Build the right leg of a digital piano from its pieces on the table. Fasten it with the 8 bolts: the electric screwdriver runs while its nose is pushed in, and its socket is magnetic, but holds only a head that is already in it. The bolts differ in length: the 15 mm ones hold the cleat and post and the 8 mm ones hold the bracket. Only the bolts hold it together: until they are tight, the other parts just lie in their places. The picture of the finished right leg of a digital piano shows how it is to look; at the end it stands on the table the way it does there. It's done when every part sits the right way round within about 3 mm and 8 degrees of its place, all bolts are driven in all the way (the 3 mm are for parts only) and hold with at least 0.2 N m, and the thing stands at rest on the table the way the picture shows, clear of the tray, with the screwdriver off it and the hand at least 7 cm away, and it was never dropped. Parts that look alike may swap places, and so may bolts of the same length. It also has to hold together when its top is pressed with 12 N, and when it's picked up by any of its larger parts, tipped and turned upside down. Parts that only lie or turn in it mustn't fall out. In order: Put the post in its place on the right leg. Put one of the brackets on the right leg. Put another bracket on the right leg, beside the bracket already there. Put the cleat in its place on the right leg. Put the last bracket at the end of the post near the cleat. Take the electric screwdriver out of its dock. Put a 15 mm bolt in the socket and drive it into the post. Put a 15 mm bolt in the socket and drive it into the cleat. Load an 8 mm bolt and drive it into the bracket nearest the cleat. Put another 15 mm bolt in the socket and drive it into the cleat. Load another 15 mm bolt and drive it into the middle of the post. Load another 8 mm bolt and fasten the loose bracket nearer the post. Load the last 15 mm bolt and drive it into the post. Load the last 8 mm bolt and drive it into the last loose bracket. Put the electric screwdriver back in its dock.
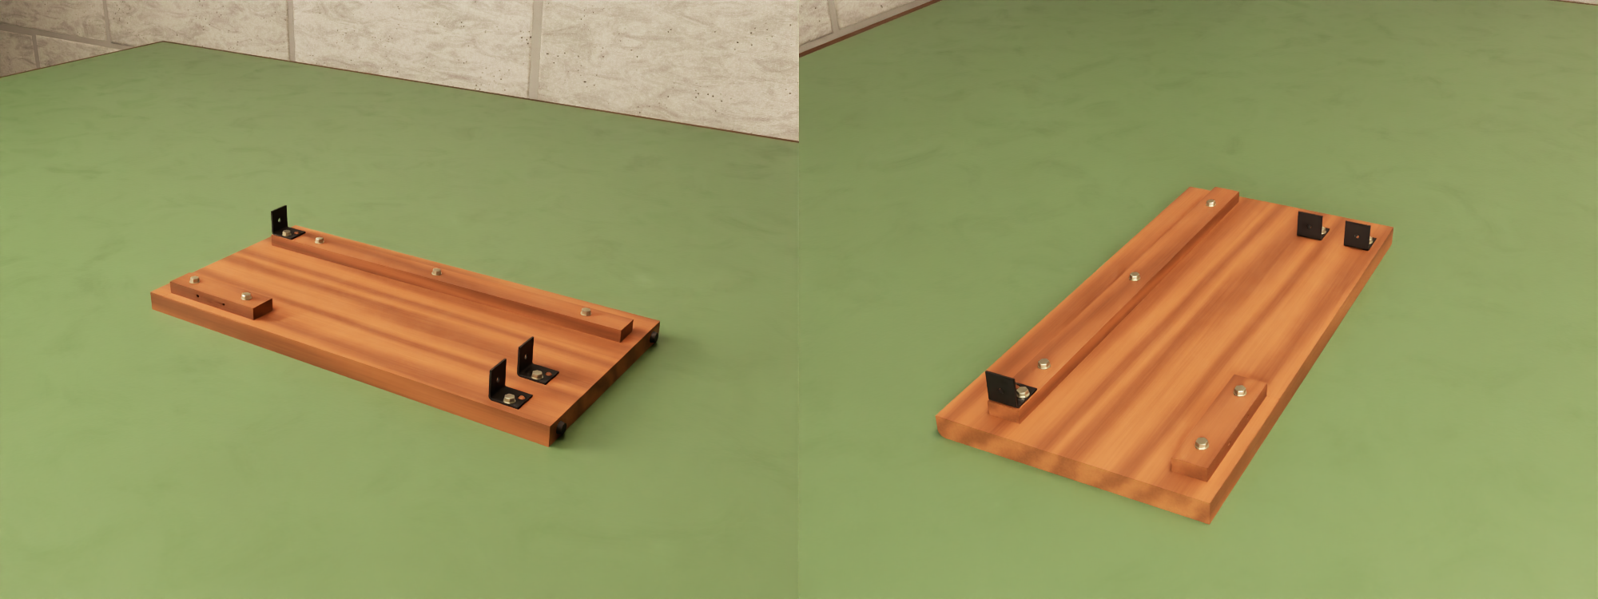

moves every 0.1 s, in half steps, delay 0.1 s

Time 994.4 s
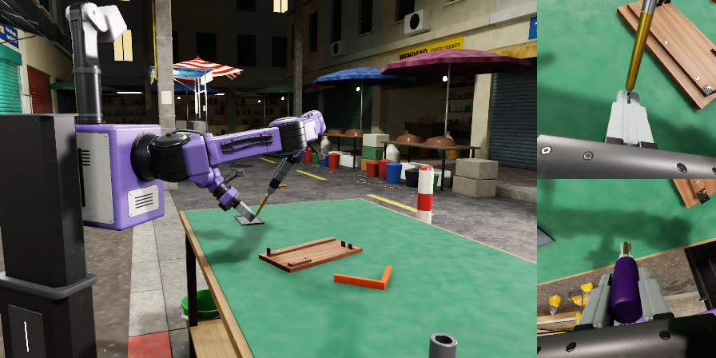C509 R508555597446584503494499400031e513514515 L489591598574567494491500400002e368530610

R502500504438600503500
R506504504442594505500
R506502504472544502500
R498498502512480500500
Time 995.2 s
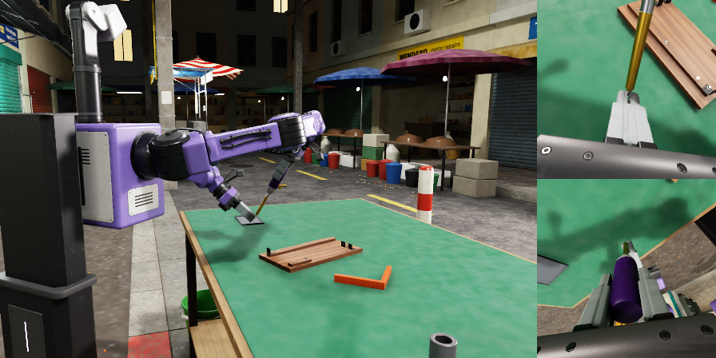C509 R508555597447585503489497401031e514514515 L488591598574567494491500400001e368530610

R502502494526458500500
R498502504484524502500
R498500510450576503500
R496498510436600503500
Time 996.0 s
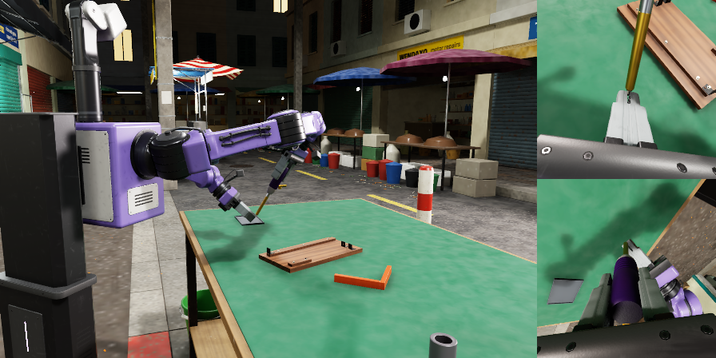C509 R509556599446584503442466426031e512511517 L489591597574567494491500400002e368530610

R498496500510484500500
R500496498
hold
hold
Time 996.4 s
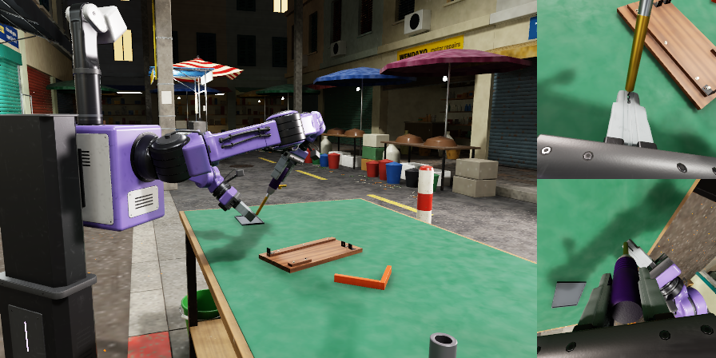C509 R508556599446584503447469421031e512512517 L489591598574567494491500400001e368530610

hold
hold
hold
hold
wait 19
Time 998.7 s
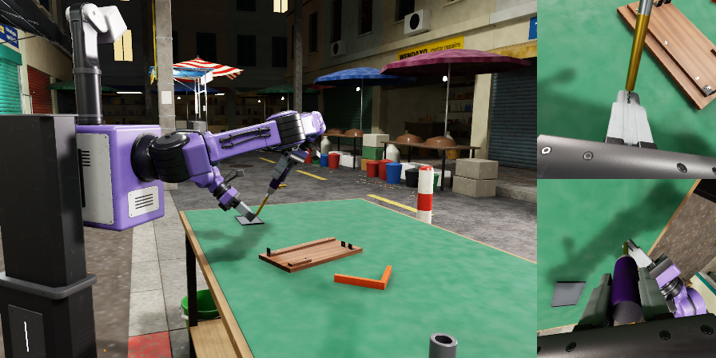C509 R509556599446584503447469421031e512512517 L489591598574567494491500400001e368530610

hold
hold
hold
hold
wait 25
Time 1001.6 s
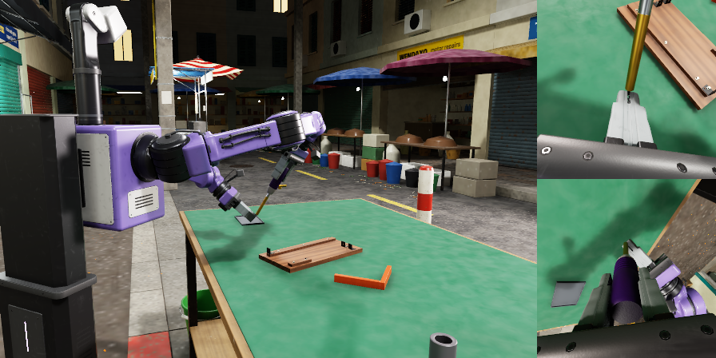C509 R509556599446584503447469421031e512512517 L489591598574567494491500400001e368530610

hold
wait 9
L500500500500500500514
L500500500500500500507
hold
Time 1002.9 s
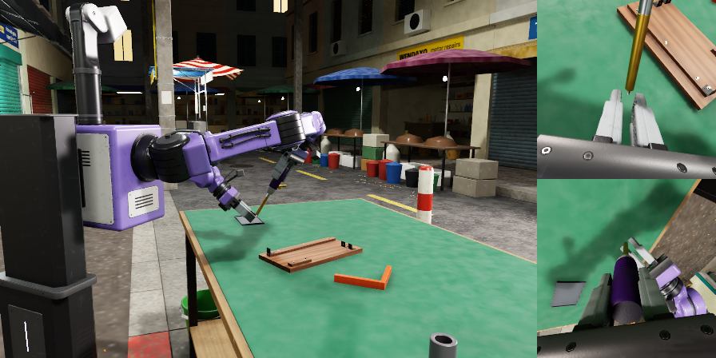C509 R509556599446584503447469421031e512512517 L489591598574567494491500400006e368530610

hold
hold
R502494500 L494498500
R506490500 L488494500
R516484498500500498500 L478488502
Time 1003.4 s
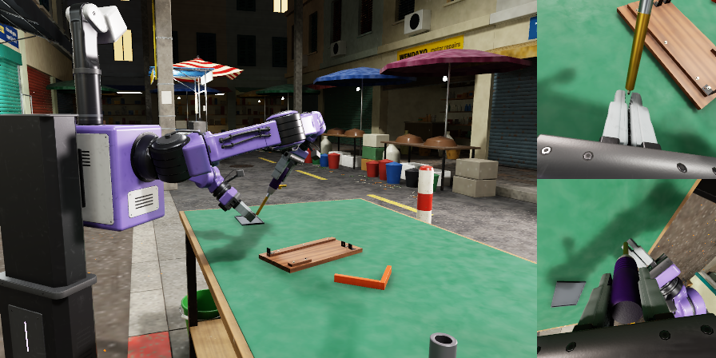C509 R509556599446584503447469421031e512511517 L488591598574567494491500400006e367530610

R526480494500500496500 L470486502
R546484483500500490500 L468486502
R568492471500500484500 L472490502
R593504457500500476500
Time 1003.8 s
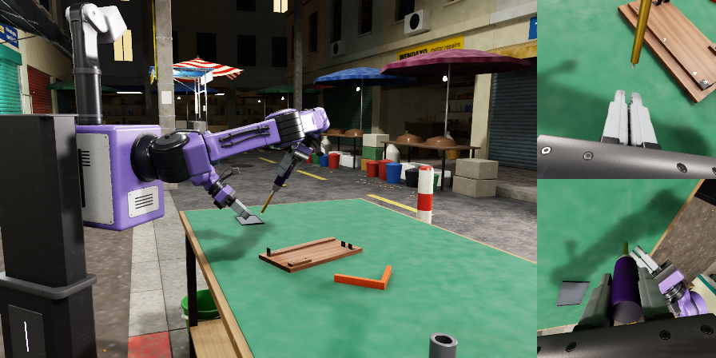C509 R516553597450587503446472421031e512510517 L483589598574567494491500400006e363527612

R613512446500500470500 L492498500
R627518440500500468500e512508470
R631518436499500466500
R633518434499500466500
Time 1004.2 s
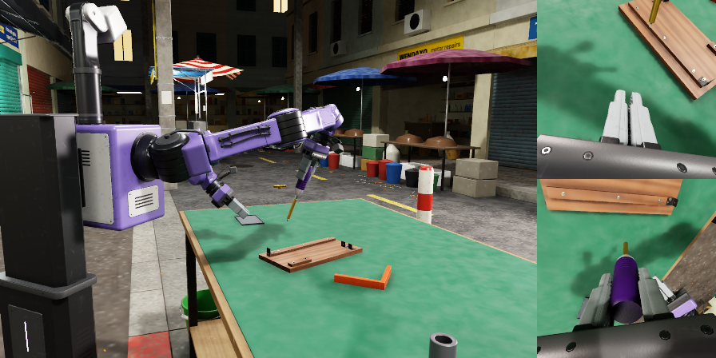C509 R535556588466594503442481421031e514511512 L482588598574567494491500400006e362526612

R635516434499500466500
R633516434499500466500
R629516436499500466500
R611522444500500470500
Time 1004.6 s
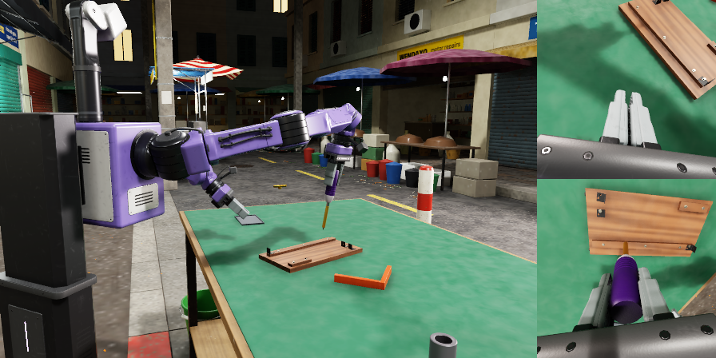C509 R555559579482598503439491421031e514511510 L482589598574567494491500400006e362526612

R589530455500500476500e506520488
R560534471500500484500 Le498506500
R532532484500500490500
R512522496
